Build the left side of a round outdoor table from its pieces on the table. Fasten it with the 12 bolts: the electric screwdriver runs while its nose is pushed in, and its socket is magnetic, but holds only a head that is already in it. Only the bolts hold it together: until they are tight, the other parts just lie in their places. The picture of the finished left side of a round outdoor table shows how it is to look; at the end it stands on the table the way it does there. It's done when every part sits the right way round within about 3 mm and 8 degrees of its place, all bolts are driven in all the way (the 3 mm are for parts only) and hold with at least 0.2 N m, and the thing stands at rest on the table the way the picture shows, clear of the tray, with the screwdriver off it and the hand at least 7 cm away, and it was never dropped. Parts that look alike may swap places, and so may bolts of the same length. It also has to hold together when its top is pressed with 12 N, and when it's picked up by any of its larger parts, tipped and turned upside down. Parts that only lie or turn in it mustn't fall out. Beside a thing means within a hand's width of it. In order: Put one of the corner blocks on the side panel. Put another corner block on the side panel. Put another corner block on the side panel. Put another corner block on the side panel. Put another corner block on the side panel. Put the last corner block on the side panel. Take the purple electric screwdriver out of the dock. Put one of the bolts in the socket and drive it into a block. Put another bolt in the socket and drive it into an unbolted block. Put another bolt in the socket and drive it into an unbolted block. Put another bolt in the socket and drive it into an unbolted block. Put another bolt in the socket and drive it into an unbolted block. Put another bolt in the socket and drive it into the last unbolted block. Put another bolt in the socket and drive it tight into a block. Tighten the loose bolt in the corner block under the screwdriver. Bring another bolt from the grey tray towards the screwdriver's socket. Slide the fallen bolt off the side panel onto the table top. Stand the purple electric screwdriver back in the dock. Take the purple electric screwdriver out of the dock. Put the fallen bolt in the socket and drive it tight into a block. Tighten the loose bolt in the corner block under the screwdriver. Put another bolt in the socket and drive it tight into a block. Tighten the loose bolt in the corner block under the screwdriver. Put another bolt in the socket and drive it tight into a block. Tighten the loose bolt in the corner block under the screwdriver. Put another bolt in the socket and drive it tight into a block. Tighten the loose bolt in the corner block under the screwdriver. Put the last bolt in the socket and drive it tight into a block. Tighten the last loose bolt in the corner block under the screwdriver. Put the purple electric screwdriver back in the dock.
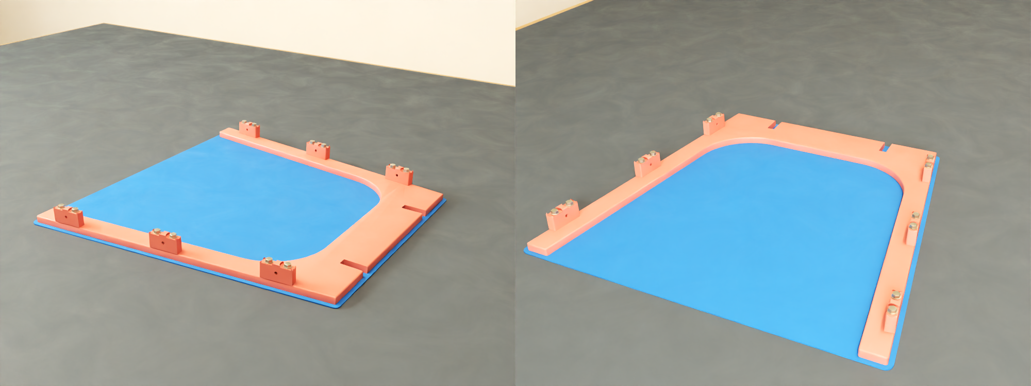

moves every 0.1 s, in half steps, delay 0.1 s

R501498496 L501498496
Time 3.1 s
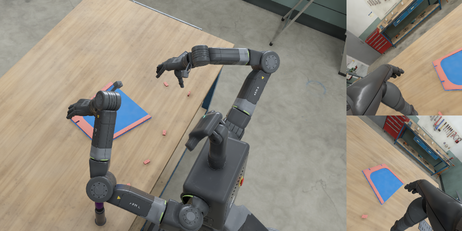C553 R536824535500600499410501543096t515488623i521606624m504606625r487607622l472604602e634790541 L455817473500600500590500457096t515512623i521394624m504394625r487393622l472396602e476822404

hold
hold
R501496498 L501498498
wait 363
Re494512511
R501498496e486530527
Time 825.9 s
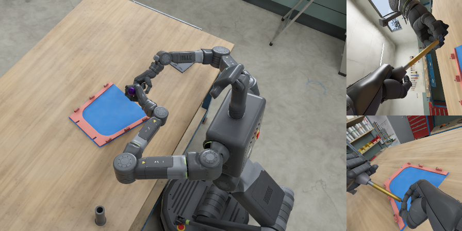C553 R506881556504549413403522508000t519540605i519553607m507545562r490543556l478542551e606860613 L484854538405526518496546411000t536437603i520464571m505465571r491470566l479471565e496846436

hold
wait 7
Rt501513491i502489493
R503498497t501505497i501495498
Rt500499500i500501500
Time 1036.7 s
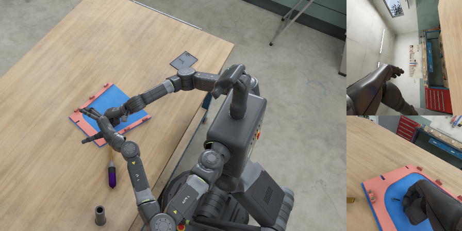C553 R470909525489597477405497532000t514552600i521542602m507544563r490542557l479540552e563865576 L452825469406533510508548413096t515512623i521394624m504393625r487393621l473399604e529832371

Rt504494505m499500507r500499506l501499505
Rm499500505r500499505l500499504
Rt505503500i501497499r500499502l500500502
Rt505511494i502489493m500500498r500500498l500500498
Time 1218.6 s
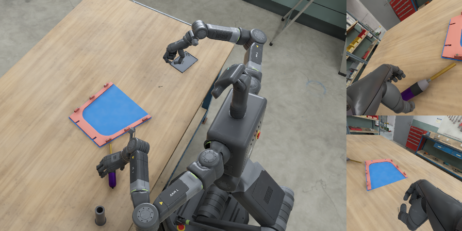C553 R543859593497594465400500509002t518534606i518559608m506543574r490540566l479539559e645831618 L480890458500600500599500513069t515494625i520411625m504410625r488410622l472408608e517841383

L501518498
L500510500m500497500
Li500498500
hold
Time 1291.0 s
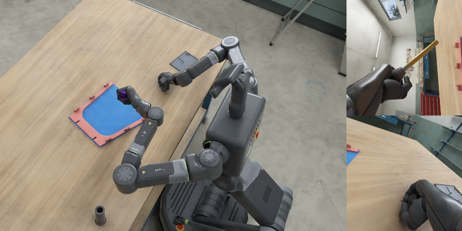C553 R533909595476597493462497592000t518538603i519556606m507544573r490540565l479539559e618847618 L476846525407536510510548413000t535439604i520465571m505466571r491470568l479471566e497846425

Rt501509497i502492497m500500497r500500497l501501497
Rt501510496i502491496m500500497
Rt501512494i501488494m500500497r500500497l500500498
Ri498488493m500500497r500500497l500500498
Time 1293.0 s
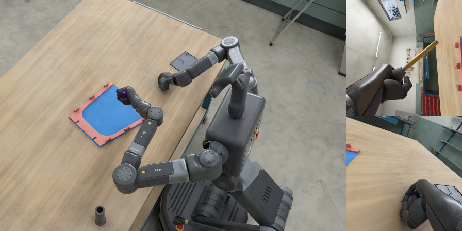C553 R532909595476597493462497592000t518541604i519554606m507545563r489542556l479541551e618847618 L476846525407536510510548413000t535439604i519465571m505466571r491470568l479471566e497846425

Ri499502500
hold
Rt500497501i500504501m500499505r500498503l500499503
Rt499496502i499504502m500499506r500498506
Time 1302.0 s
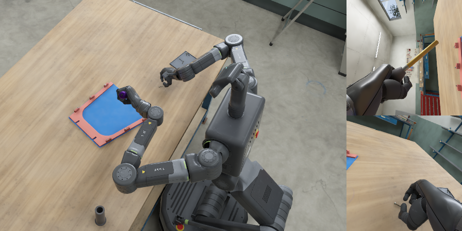C553 R535901596477597493462497592000t518536606i519558608m506544574r490540566l479539560e622844619 L476846525407536510510548413000t535438604i520465571m505466571r491470568l479471566e497846425

R492518494e484504497
R495514493
R497506495 Ll499490482
R498502496
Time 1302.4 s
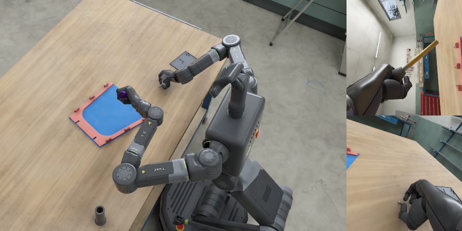C553 R533904596477597493462497592000t518536606i519558608m506544574r490540566l479539560e619845619 L476846525407536510510548413000t535438604i520465571m505466571r491470568l479471566e497846425

R500500497
R500504497
R500508497
R501510498
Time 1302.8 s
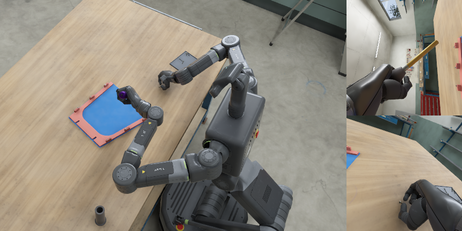C553 R533906595477597493462497592000t518536606i519558608m506544574r490540566l479539560e618845619 L476846525407536510510548413000t535438604i520465571m505466571r491470568l479471566e497846425

R501510498
R503510497
R501510496
R501510498
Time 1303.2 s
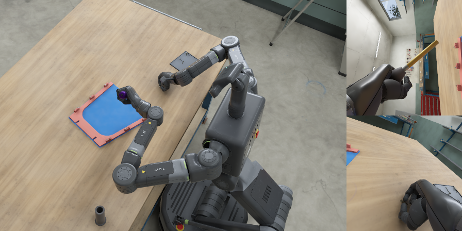C553 R533908595477597493462497592000t518536606i519558608m506544574r490540566l479539560e618847619 L476846525407536510510548413000t535438604i520465571m505466571r491470568l479471566e497846425

R501510498 Li501491486
R503514500
R503516500i500499500
Rt500503500i500496499m500500499r500500499l500500499 Lm500492484
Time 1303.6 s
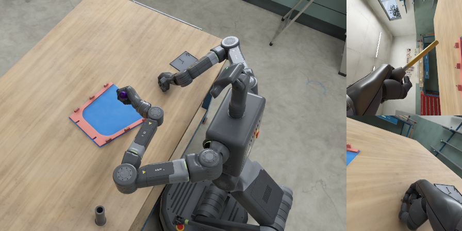C553 R533909595476597493462497592000t518536605i519558607m506544574r490540566l479539560e618847618 L476846525407536510510548413000t535439604i520465571m505466571r491470568l479471566e497846425

Rt501507498i501493497m500500497r500500497l500500497
Rt501510496i502490495l501500497
Rt501510496i502491495m500500497r500500497
Rt500508497i501493497m500500497r500500497l501501498
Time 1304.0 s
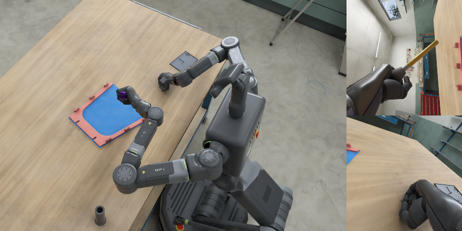C553 R533909595476597493462497592000t518540603i520554605m506544571r490540563l479539557e618847618 L476846525407537510510548413000t535439604i520465571m506466571r491470568l479471566e497846425

Rt501511495i501489495m500500497l500500498
Rt501513494i501488493m500500497r500500497l500500498
Rt502514493i502487493m500500497r500500497l500500498
Rm500500497l500501498
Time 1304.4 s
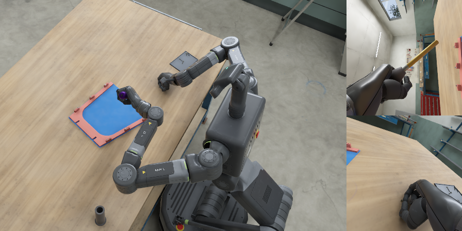C553 R533909595476597493462497592000t518540603i520554605m506544568r490540561l479540555e618847618 L476846525407536510510548413000t535439604i520465571m506466571r491470568l479471566e497846425

Rm500500497r500501497l500501498 Lr499490481
Rm500500497l500501498
Rm500501498
Ri502487492m500501498r500501499l500501499
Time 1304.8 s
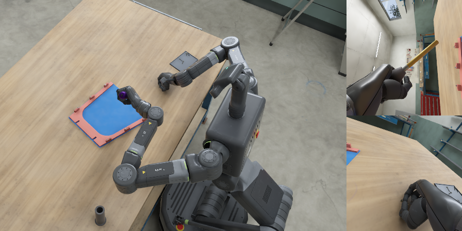C553 R533909595476597493462497592000t518541604i520554606m506544564r490541557l479541552e618847618 L476846525407536510510548413000t535439604i520465571m506466571r491470568l479471566e497846425

Rl500501499
Rr500501499
Rr499501499
Rr499502499
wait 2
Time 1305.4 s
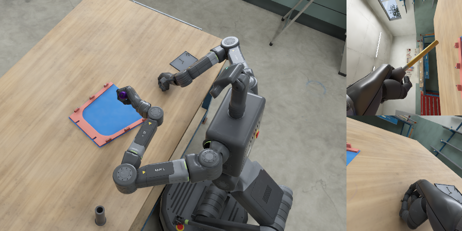C553 R533909595476597493462497592000t518541604i519554606m506545563r490543556l478542551e618847618 L476846525407536510510548413000t535439604i520465571m506466571r491470568l479471566e497846425

hold
R503508500t501508496i501492496
R503500500t500501500i500499500
R504496501t500499500i500501500
Rt500498500i500502500
R504496498t500498500i500502500
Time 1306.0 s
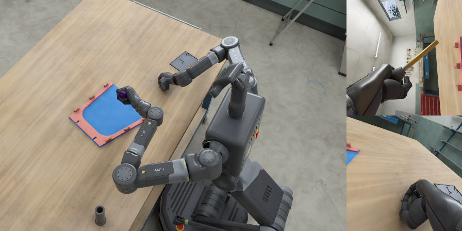C553 R533909595477597493462498592000t518540604i519554606m506545563r490543556l478542551e618847618 L476847525407537510510548413000t535439604i520465571m506466571r491470568l479471566e497846425

Ri500502500m500500502r500499501l500499501
Rt500496501i500504501m500499506r500499502 Ll499489483
Rt500496502i499504502m500499508r500498506l501498505
Rt500496502m500499507r500499504l501499503
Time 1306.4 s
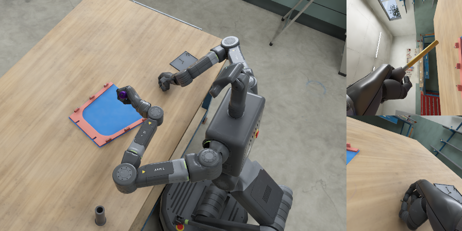C553 R533909595477597493462497592000t518538604i519557606m506544565r490542557l478541551e618847618 L476846525407536510510548413000t535439604i520465571m506466571r491470568l479471566e497846425

Ri499502501m500500506r500499507l501499506
Rt500497501m500500502r500499505
Rt500497501m500500502r500499503
Rt499498502r500500501
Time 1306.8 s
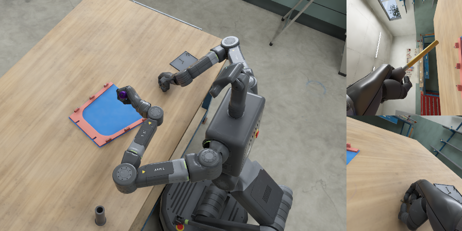C553 R533908595477597493462497592002t518535605i518560608m506543573r490541564l479540557e618847618 L476846525407536510510548413000t535439604i520465571m506466571r491470568l479471566e497846425

Rt499498502
Ll499490482
Lr500490482
hold
R501494498
R501482498
R504470501t500499500i500499500m500500501r500500501l500499501
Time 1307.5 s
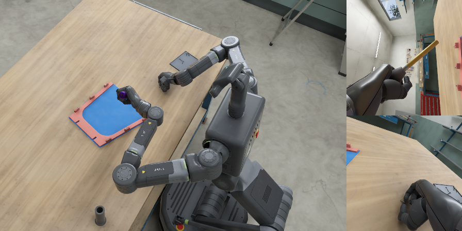C553 R533908595477597493462498592003t517533606i518561608m506543573r490540565l479540558e618847618 L476846525407536510510548413000t535439604i520465571m506466571r491470568l479471566e497846425

R510462503t501506497i501495498m500501500r501500500l500499500
R513464503t502511494i502491495m500500497r500500497l500500498
R512472504t502515492i503488493r500500497l501500497
R509482502t501510496i502492496m500500497r500500497
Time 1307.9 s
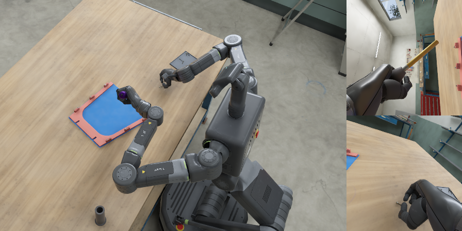C553 R535901596477597493462497592000t518540603i519554605m507543572r490541564l479539558e621845619 L476846525407536510510548413000t535439604i520465571m506466571r491470568l479471566e497846425

R506490499t500505498i500496499m500500497r500500497l501501498 Lr499490482
R504494498t499494503i498506505m500500504r500500502l500500503
R503496500t499494503i498505504r500501503
Rl500500503
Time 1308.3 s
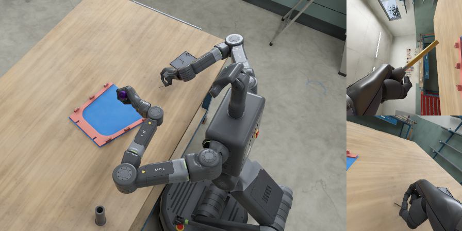C553 R536900596477597493462497592000t518540604i520555606m507543571r490540563l479539557e622844619 L476846525407536510510548413000t535439604i520465571m506466571r491470568l479471566e497846425

Rr500500502l500500502
Ri499501500l500500501
hold
hold
hold
hold
hold
hold
Ll500490481
hold
hold
hold
hold
Lr498490481
hold
hold
hold
Lm499492484
Ll499490482
Lr499490482
hold
hold
Li500491487m500492484r500490481
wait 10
Li501491486
hold
Lm500492484
Lr499490482
hold
Ll500489482
hold
hold
hold
hold
hold
hold
hold
Ll499490482
hold
hold
hold
hold
hold
hold
Li501491487
hold
hold
hold
hold
hold
hold
hold
R500500497500504500500
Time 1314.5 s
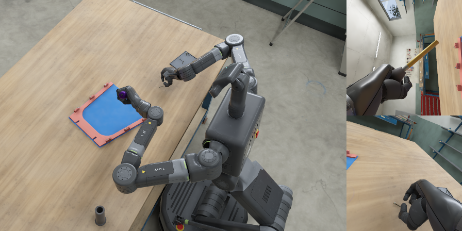C553 R536900596477597493462497592000t518536606i518558608m507543574r490540566l479539560e622843619 L476846525407536510510548413000t535439604i520465571m505466571r491470568l479471565e497846425

R497508495502510501500e478502498
R492514491502518501500
R489516491500522500500
R491516492500520500500
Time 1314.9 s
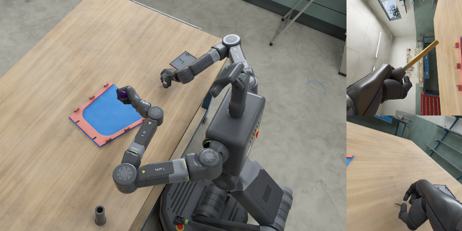C553 R535902596476597496470497595000t518536606i518558608m507543574r490540566l479539560e619844619 L476846525407536510510548413000t535439604i520465571m505466571r491470568l479471565e497846425

R495512493500516500500
R498506496500510500500
R500502497500506500500
R500502497
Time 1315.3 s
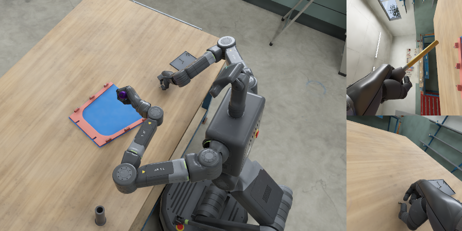C553 R534905595476597498479497598000t518536606i518558608m507543574r490540566l479539560e613847618 L476846525407537510510548413000t535439604i520465571m505466571r491470568l479471565e497846425

R500506497
R500510500
R500510500
R500510497
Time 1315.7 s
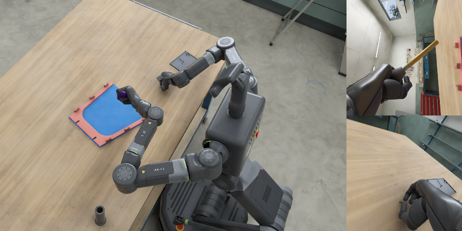C553 R533906595476597498480497598000t518536606i518558608m507543574r490540566l479539560e612848617 L476846525407536510510548413000t535439604i520465571m505466571r491470568l479471565e497846425

R500510497
R501510498
R501510498
R501512498
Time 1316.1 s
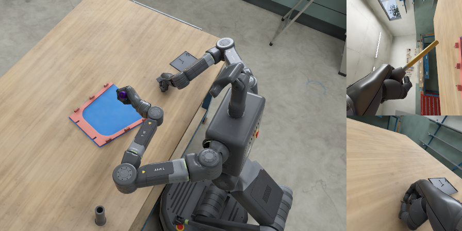C553 R533908595475597498480497598000t518536606i518558608m507543574r490540566l479539560e612849617 L476846525407536510510548413000t535439604i520465571m505466571r491470568l479471565e497846425

R503516500
R503518500i500499500
Rt501503499i501496498m500500498r500500499l500500499
Rt501507498i502492497m500500497r500500497l500500497
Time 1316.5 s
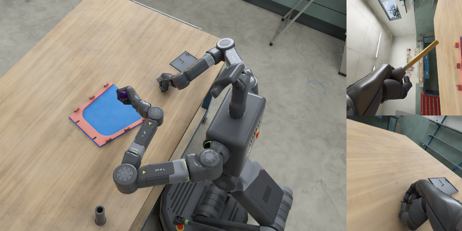C553 R533909595475597498480497598000t518536604i518558607m507543574r490540565l479539560e612849617 L476846525407536510510548413000t535439604i520465571m505466571r491470568l479471565e497846425

Rt501511496i502489495m500500497l501500497
Rt501512495i502489494m500500497r500500497
Ri501490495m500500497r500500497l501501497
Rt501512494i502489494m500500497
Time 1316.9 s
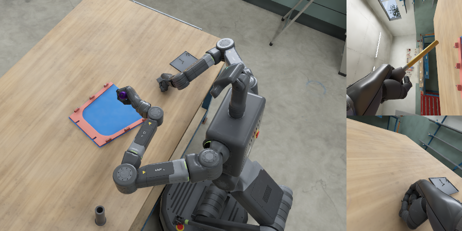C553 R533909595475597498480497598000t518540603i519554604m507543571r490540562l479539557e612850617 L476846525407536510510548413000t535439604i520465571m505466571r491470568l479471565e497846425

Rt501512494m500500497r500500497
Rm500500497r500500497l500500498
Rm500500497l500500498
Rm500500497r500501497l500500498
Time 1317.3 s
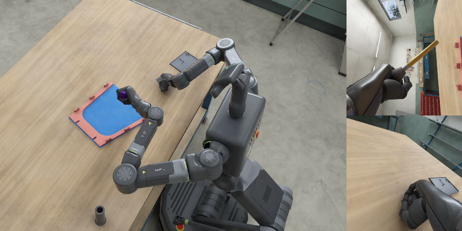C553 R533909595475597498480497598000t518541603i520554605m507543567r490540559l479540554e612850617 L476846525407536510510548413000t535439604i520465571m505466571r491470568l479471565e497846425

Rt502512494m500500497l500501498
Rm500501498
Rr499501499
Rm500501499l500501499
Rm500501499r499502499
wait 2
Lr499490481
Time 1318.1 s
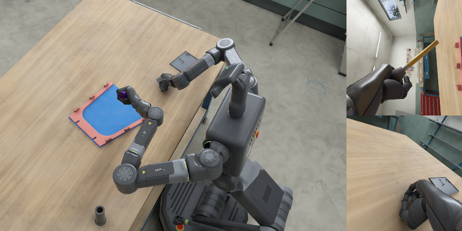C553 R533909595475597498480497598000t518541603i520554605m507545563r490543556l478542551e612850617 L476846525407536510510548413000t535439604i520465571m505466571r491470567l479471565e497846425

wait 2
R503510500
R503500500
R503492500
R503484500t502513493
R503478497
R503476497i502488492
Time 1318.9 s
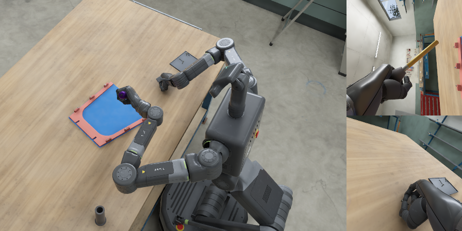C553 R533908595476597498480497598000t518541604i520554606m507545563r490543556l478542551e612849617 L476847525407537510510548413000t535439604i520465571m505466571r491470567l479471565e497846425

R503482497
hold
Rt502512491
hold
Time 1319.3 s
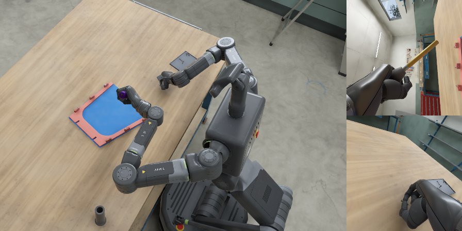C553 R533905595476597498480497598000t518541604i519554606m507545562r490543556l478542551e612848617 L476846525407536510510548413000t535439604i520465571m505466571r491470567l479471565e497846425

R501496498
Re496492502
hold
hold
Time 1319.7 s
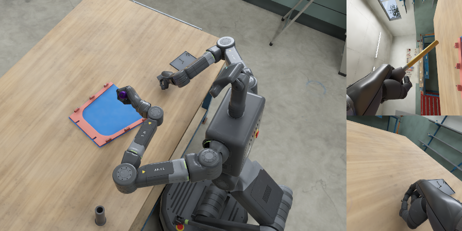C553 R533905595476597498480497598000t518541604i519554606m507545562r490543556l478542551e612848618 L476846525407536510510548413000t535439604i520465571m505466571r491470567l479471565e497846425

hold
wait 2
R501496498 L501498498501500498500
R501486498 L500506497505500497500
R500470497 L497516495512502492500r499490482
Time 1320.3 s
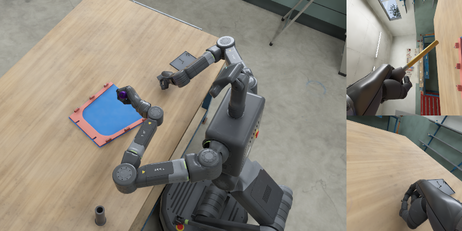C553 R533904595476597498480497598000t518541604i519554606m507545562r490543556l478542551e612847618 L476846525407537510510549413000t535439604i520465571m505466571r491470567l479471565e497846425

R493458489495492503500 L495530491522502489500
R484452479487480507500 L490540487531502484500
R471456466476468511500 L487552484539502480500
R463462457469458513500 L484560482545504477500e531556456
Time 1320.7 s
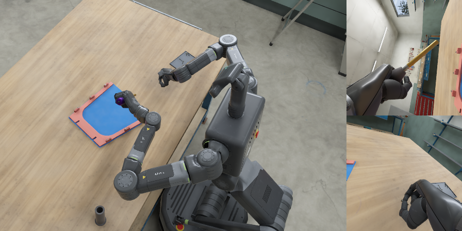C553 R531897592473596490472502596000t518541604i519554606m507545562r490543556l478542551e614844618 L475853524411542518513561422000t535439604i520465571m505466571r491470568l479471565e499853421

R457470452466452516500 L484560482545504477500
R457476452466450516500 L485550483539504480500
R456480449465450518500 L490542487531502484500
R455480448463452517500 L493530489522502489500
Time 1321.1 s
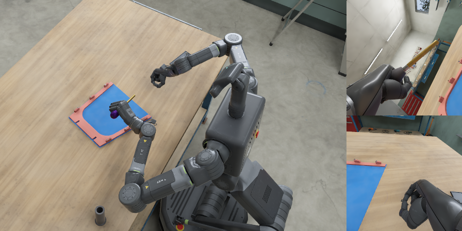C553 R522891581473587460442518579000t518541604i519554606m507545562r490543556l478542551e619842619 L472865521418547533522578442000t535439604i520465571m505466571r491470567l479471565e505863413

R453478446463450517500 L498518493515500494500
R453478446465450518500e476504498 L499510494508500496500e504506495
R456478446465452518500 L501504496505500497500
R456476446466454516500
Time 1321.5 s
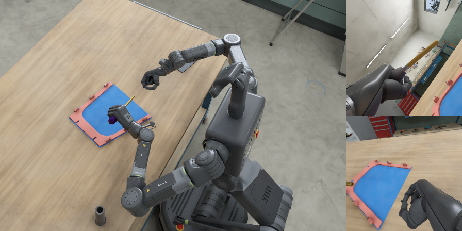C553 R513887570482572433418526550000t518541604i519554606m507545562r490543556l478542551e617843619 L471869520420547538525583450000t535439604i520465571m505466571r491470567l479471565e508868410

R458478450469458516500
R463482457473462514500
R473488467478470511500
R481490476484478507500
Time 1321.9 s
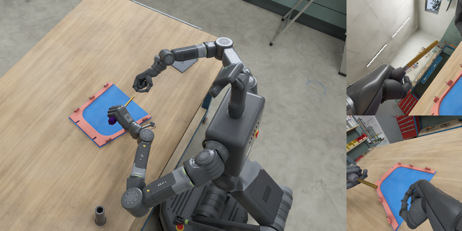C553 R506882560497555417405525520000t518541604i519554606m507545562r490543556l478542551e608848617 L471869520420547538525583450000t535439604i520465571m505466571r491470567l479471565e508868410

R487494484491488505500 L501496498
R493496489495492503500
R498496493496496502500
hold
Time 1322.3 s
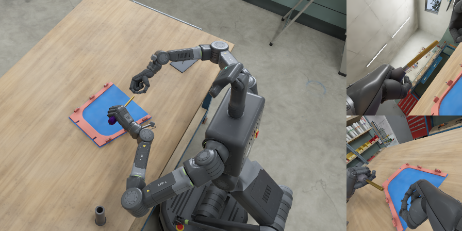C553 R503881557503549413403523509000t518541604i519554606m507545562r490543556l478542551e603853614 L471869520420547538525583450000t535439604i520465571m505466571r491470567l479471565e508868410

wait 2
R501498498
R501498498500498500500
hold
Rt501513491
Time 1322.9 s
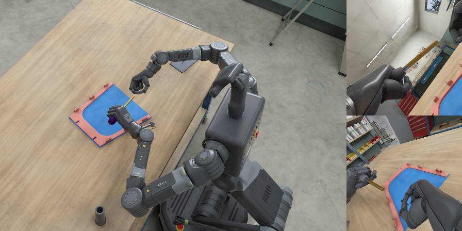C553 R503881557504549413403523508000t518541604i519554606m507545562r490543556l478542551e603853614 L471869520420547538525583450000t535439604i520465571m505466571r491470567l479471565e508868410

Ri502489493 Ll500489483
Lr500490482
hold
Li500491486
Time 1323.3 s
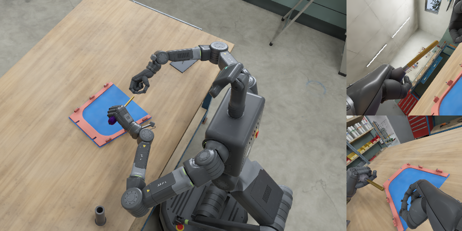C553 R503881557504549413403523508000t518541604i520554606m507545562r490543556l478542551e603853614 L471869520420547538525583450000t535439604i520465571m505466571r491470567l479471566e508868410

hold
Lr499490482
Li501491486
hold
hold
Ll499490482
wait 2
L504494501496500499500
L507488504492498501500
L511478509483496502500
